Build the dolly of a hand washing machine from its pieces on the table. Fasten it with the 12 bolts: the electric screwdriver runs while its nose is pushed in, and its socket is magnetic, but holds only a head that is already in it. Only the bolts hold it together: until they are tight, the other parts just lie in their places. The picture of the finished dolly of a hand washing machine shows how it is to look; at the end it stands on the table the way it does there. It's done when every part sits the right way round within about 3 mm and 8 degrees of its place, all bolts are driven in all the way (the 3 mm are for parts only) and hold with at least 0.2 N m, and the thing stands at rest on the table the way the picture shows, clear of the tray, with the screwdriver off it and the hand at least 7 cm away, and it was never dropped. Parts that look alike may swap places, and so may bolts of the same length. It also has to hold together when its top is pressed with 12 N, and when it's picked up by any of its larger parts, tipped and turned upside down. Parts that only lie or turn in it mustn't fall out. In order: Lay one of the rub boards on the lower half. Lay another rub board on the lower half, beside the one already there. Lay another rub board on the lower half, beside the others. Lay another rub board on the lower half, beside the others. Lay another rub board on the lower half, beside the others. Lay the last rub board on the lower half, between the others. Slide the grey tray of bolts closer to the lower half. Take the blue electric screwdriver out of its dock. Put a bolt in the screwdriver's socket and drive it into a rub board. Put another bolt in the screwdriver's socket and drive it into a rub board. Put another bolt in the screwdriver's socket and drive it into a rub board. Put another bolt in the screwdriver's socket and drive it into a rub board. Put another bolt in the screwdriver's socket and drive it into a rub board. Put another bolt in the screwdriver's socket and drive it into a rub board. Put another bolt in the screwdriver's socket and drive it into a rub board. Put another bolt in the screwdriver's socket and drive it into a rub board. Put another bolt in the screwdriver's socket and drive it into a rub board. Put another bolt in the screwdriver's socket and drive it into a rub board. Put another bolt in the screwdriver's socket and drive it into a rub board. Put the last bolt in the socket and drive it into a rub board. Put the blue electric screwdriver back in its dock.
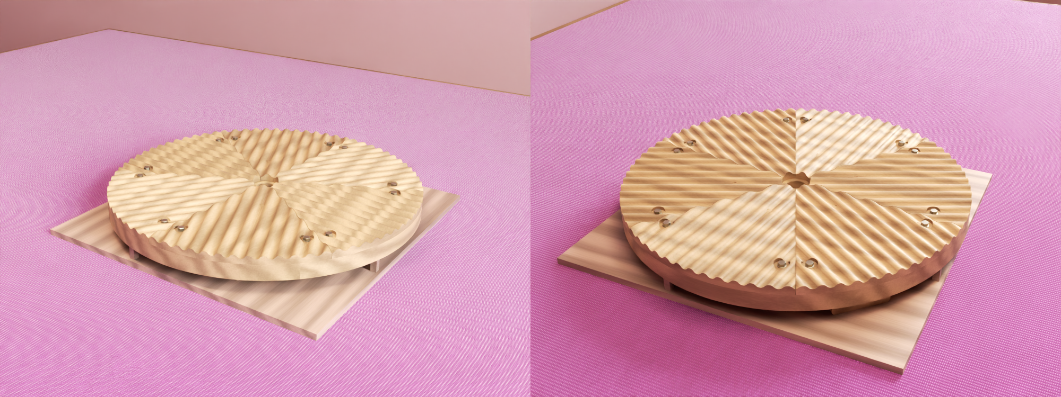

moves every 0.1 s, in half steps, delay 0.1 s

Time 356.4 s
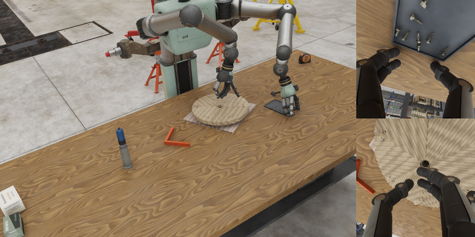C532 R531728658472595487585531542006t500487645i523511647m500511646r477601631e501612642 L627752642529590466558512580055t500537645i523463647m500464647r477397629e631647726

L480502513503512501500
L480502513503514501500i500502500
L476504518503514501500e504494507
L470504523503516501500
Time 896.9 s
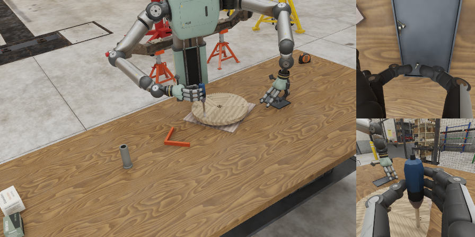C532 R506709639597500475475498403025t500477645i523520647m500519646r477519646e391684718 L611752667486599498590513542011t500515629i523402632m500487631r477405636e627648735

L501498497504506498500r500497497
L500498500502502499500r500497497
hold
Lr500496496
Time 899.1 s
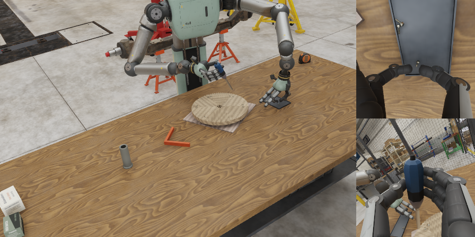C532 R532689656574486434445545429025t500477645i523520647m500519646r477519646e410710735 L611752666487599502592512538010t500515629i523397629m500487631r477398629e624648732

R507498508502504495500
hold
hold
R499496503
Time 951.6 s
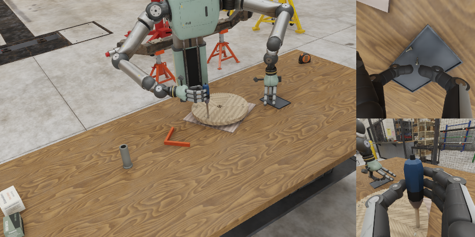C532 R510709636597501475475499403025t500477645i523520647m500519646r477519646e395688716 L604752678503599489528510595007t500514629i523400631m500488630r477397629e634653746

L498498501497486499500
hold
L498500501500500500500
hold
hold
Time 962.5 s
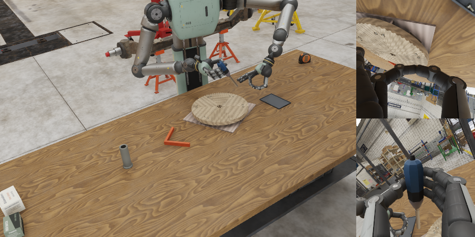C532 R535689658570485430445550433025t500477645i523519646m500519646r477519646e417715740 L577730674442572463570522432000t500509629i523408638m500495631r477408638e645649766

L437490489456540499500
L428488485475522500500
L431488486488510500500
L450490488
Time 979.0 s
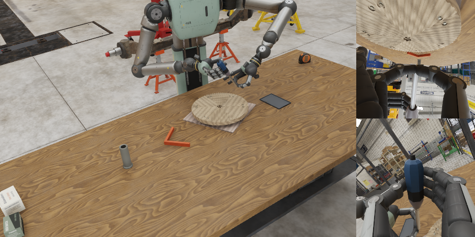C532 R535688658570484430445550433025t500477645i523520647m500519646r477519646e417715740 L555722668433563461550501414000t500509629i523412640m500495631r477413640e641651757

Li500506503r500505503
Li500505503
L496492500t500495496i500504502r500503501
L498496501m500506497
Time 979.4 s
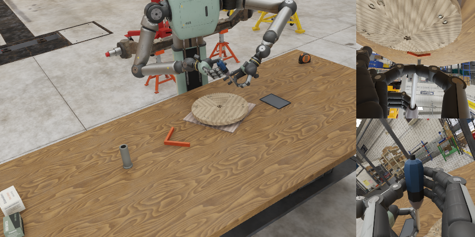C532 R535687658570484430445550433025t500477645i523520647m500519646r477519646e416715740 L555722668433563461550501414000t500509629i523419643m500495632r477417643e641650757

L501502502i500502501r500502501
Lr500503501
Li500501501
hold
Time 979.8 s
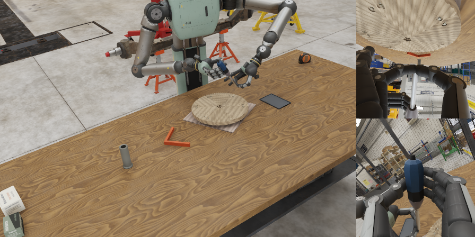C532 R535688658570484430445550433025t500477645i523520647m500519646r477519646e416715740 L555723668433563461550500414000t500509629i523421645m500495632r477420644e641651758

hold
Li500501500
L496492500
L493488499
L492486498
L491486496e497490490
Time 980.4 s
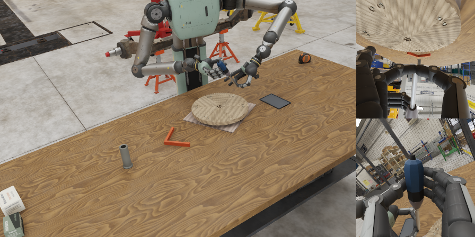C532 R535688658570484430445550433025t500477645i523520647m500519646r477519646e417715740 L555722668433563461550501414000t500509629i523423645m500495632r477422645e641651758

L492486498
Rt500531486
hold
hold
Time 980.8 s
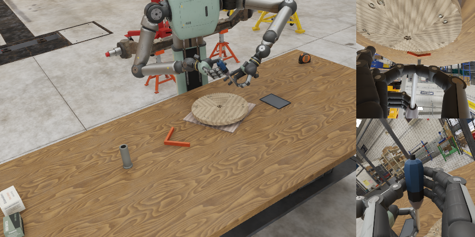C532 R535687658570484430445550433025t500477645i523520647m500519646r477519646e416715740 L555721668433563461550501414000t500509629i523422645m500495632r477422645e641649757

L497496499
L501504502
L501502502
hold
hold
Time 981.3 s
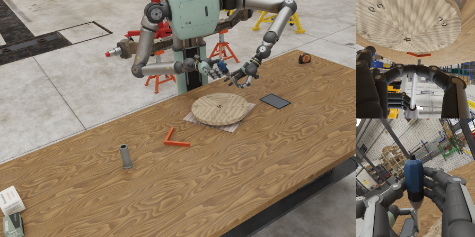C532 R535688658570484430445550433025t500477645i523520647m500519646r477519646e416715740 L555723668433563461550500414000t500509629i523422645m500495632r477422645e641650757

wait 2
L499500503
L503506505
L508514507
L511520508
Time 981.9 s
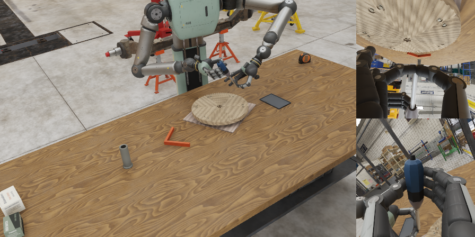C532 R535688658570485430445550433025t500477645i523520647m500519646r477519646e417715740 L556723668433563461550500414000t500509629i523422645m500495631r477422645e642650758

L512524509
L515526510
L512522509
L506512506
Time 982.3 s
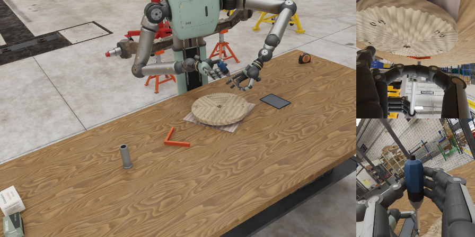C532 R535689658570485430445550433025t500477645i523520647m500519646r477519646e417715740 L558728670433563461550500414000t500509629i523422645m500495631r477422645e642652759

hold
hold
hold
Lt500494495
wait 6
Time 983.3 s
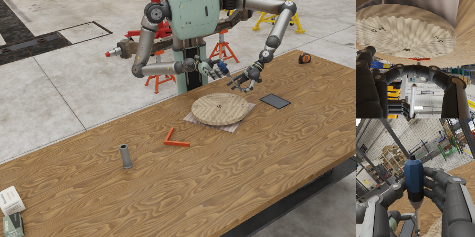C532 R535688658570485430445550433025t500477645i523520647m500519646r477519646e417715740 L559730670433563461550500414000t500509629i523422645m500495631r477422645e642653760

hold
hold
hold
hold
hold
Ri500482493r500481492
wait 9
Lm500505498
hold
hold
hold
hold
L496494502
L493486499497500504500
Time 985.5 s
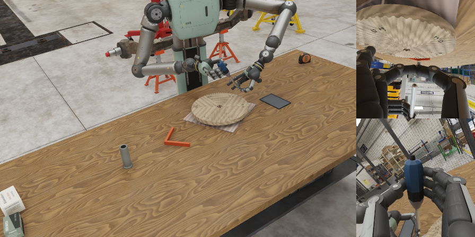C532 R535688658570485430445550433025t500477645i523520647m500519646r477519646e417715740 L559730670433563461550500414000t500509629i523422645m500495631r477422645e642653760

L489482497496500505500
L486480496496500505500
L486480496497500504500
L490486499
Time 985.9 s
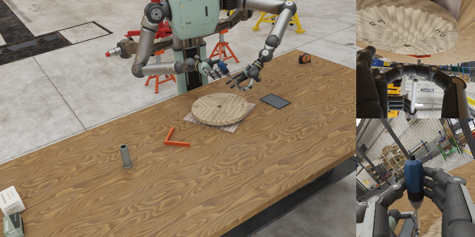C532 R535688658570485430445550433025t500477645i523520647m500519646r477519646e417715740 L558727670431560460550500414000t500509629i523422645m500495631r477422645e642653760

L493488499
L495488498
L495488498
L495490498
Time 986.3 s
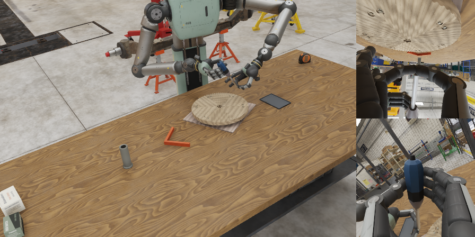C532 R535688658570485430445550433025t500477645i523520647m500519646r477519646e417715740 L556724669430559459550500414000t500509629i523422645m500495631r477422645e642652760

L493490499
L493490499
L493488499
L492486498
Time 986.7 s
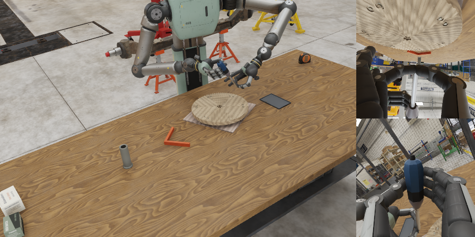C532 R535688658570484430445550433025t500477645i523520647m500519646r477519646e417715740 L555723668431559460550500414000t500509629i523422645m500495631r477422645e642652759

L492484498
L489484497
L491484496
Rr500481493 L492484498
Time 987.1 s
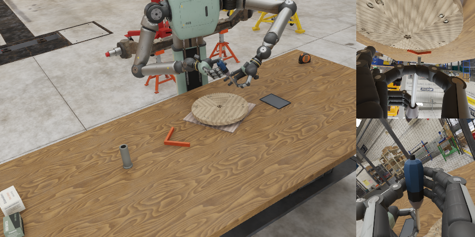C532 R535687658570484430445550433025t500477645i523520647m500519646r477519646e416715740 L554722668431560460551500414000t500509629i523422645m500495631r477422645e642652759

Lt500496496i500497499m500504498r500497499
Rm500481493 Lt500497498i500494497m500505496r500495498
L495492498i500493497m500505497r500494497
L498498501i500494497r500495497
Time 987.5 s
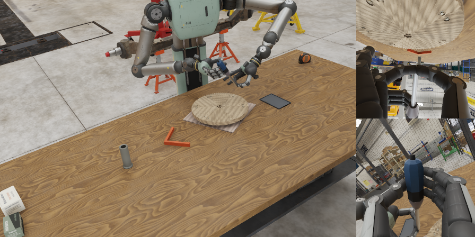C532 R535687658570484430445550433025t500477645i523520647m500519646r477519646e416715740 L554721668431560460550500414000t500509629i523420644m500496631r477420644e642651759

L501500502r500496498
L501498502
Lr500498499
hold
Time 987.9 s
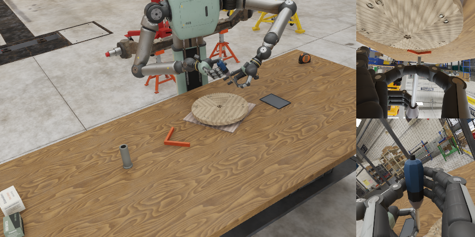C532 R535688658570484430445550433025t500477645i523520647m500519646r477519646e417715740 L555722668430559460550500414000t500509629i523414641m500496630r477414641e642652759

L496494500
Lm500504498
hold
hold
hold
hold
hold
Lt500496497
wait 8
Lm500503499
hold
hold
Li500499499
hold
hold
hold
hold
hold
hold
Lr500499500
hold
hold
hold
Lr500500499
Lr500499499
Lr500500499
hold
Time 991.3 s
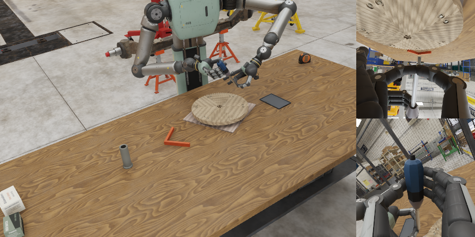C532 R535688658570484430445550433025t500477645i523520647m500519646r477519646e417715740 L555722668430559460550500414000t500509629i523413640m500496631r477412640e642652759

Lr500501500
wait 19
L496496500t500498498m500501499
L498498501t500500499m500501500
L501500502t500501500m500499500
L502502504
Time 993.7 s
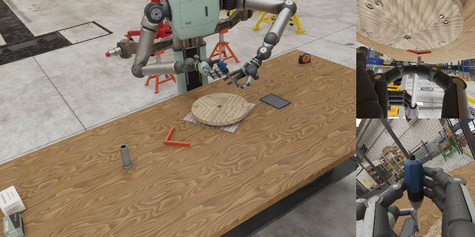C532 R535688658570484430445550433025t500477645i523520647m500519646r477519646e417715740 L555723668430559459550500414000t500510629i523413640m500496630r477413640e642652759

L503508505t500501500m500498500
L507514508t500502500m500498500
R494492501 L516514509t500505500i500497498m500494500r500497498
R486486499 L526506511t500503500i500491494r500492495e507492512
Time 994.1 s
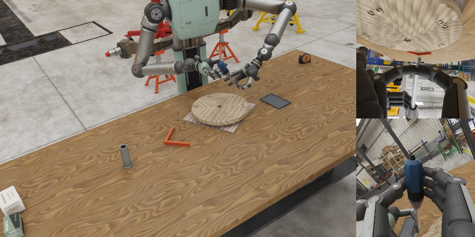C532 R535689658570485430445550433025t500477645i523520647m500519646r477519646e417715740 L556725669430559460550500413000t500511629i523413640m500494630r477413640e642653760

R479480491496498502500 L543502513504496500500i500488492r500488492
R475476479495494507500 L564502517515490499500t500502500i500489492m500496500r500489493
R481482465490486515500 L574508519531480499500t500501500i500493495r500492494
R495498453482476521500 L565514515547468499500i500495496r500496497
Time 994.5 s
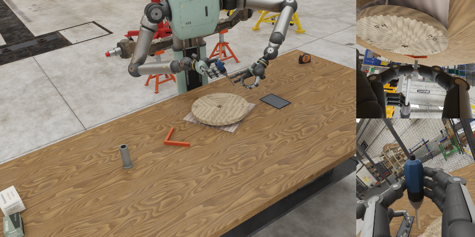C532 R531685655573486433445546430025t500477645i523520647m500519646r477519646e412712737 L568726672433563461555507417008t500514629i523401632m500488630r477401632e644651764

R507512446478472526500 L550520509557458496500r500498498
R510516444476470527500 L545520507558454493500
R511518446473470526500 L542518509557450492500r500499499
R511516446472470524500 L542520511553446489500e485484460
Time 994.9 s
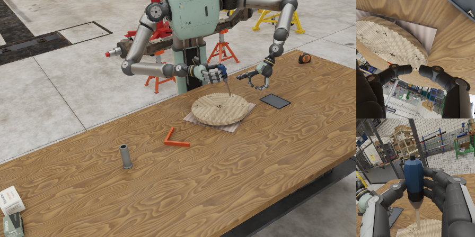C532 R533688643587491452455522414025t500477645i523520647m500519646r477519646e406701722 L580731674446579471578534448010t500514629i523398630m500487630r477398630e644648763

R513518452477472520500 L544520510550446487500
R510522460479474516500 L544520510547444486500
R508532473484480513500 L543522508544442485500
R501534486492490507500 L540524506538444482500
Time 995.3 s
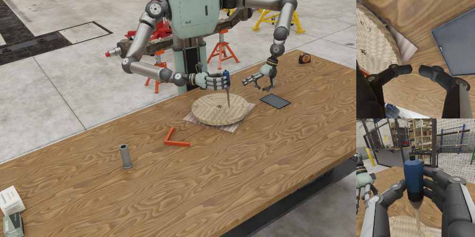C532 R536694633596497472472501404025t500477645i523519647m500519646r477519646e410692708 L590736676463591483593537498010t500514629i523398629m500487630r477398629e641645756

R500536496 L531534506530454484500
R498528501498500501500 L519548506518468488500
R500522504 L510550506510484492500
R500518504 L503542505
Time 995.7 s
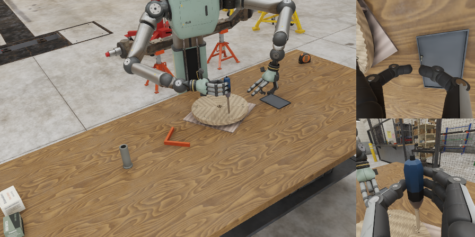C532 R536701632597499475475498403025t500477645i523519647m500519646r477519646e413692706 L596745677476597493591525533010t500514629i523398629m500487630r477398629e637648749

R499512503 L499528503e493508488
R498502501i500483494e501502493
L498498501
hold
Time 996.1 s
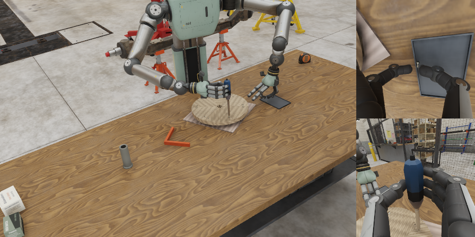C532 R536704632597499475474498403025t500477645i523519647m500519646r477519646e413694706 L597750678477597493591524534010t500514629i523398629m500487630r477398629e636650747

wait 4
L499498503
hold
hold
hold
R500500504
R500504504
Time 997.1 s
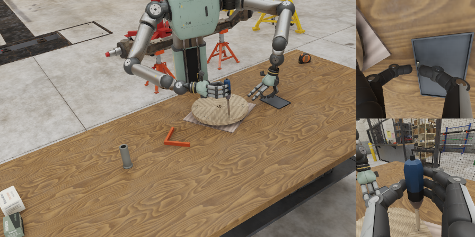C532 R536704632597499475474498403025t500477645i523520647m500519646r477519646e413693706 L597751678477597493591524534010t500514629i523398629m500487630r477398629e636649747

hold
hold
hold
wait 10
R496502502m500481492
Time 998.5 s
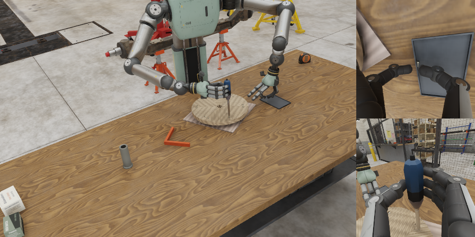C532 R537705632597499475474498403025t500477645i523520647m500519646r477519646e413693706 L597750678477597493591524534010t500514629i523398629m500487630r477398629e636649747

R494508501
R496508502
hold
R502496504
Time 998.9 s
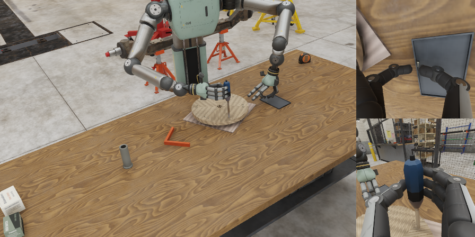C532 R536706632597499475475498403025t500477645i523519647m500519646r477519646e413694707 L597750678477597493591524534010t500514629i523398629m500487630r477398629e636649747

hold
hold
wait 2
R499502503501500502500
R499506503502500504500
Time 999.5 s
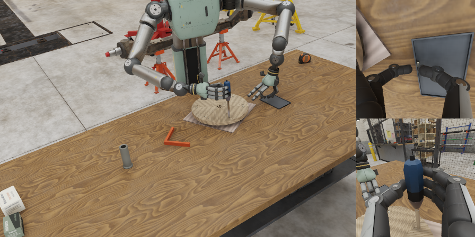C532 R536706633597499475474498403025t500477645i523519647m500519646r477519646e413694707 L597751678477597493591524534010t500514629i523398629m500487630r477398629e636649747

R498506501
hold
R499504503501500502500
Rt500532485
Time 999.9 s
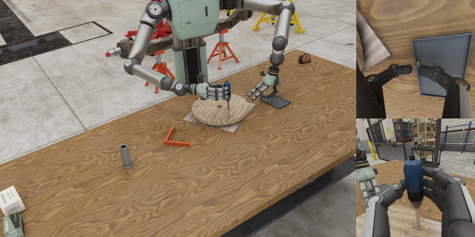C532 R536707632597500474474498403025t500477645i523519647m500519646r477519646e413694707 L597750678477597493591524534010t500514629i523398629m500487630r477398629e636649747

Re505506502
R497508504
R497510504
R497510504
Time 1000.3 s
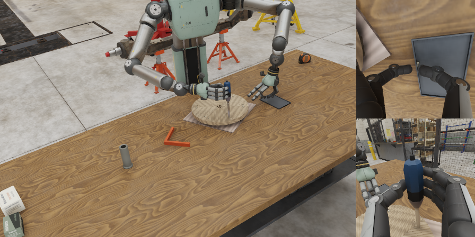C532 R536707632597500474474498403025t500477645i523519647m500519646r477519646e414694707 L597751678477597493591524533010t500514629i523398629m500487630r477398629e635649746

R499510503 L500500500500498500500
R499510503 L500506500500496500500
R499510503 L500512500500496500500
R499512503 L500514500500496500500
